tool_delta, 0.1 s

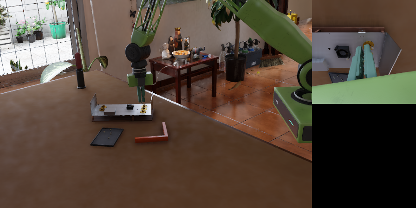R -95 677 1611, 2 100 -9, 98 0 20, 5. Base. Camera 725, -2 39 92, 100 4 0

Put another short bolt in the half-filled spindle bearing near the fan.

R500501503500500500495
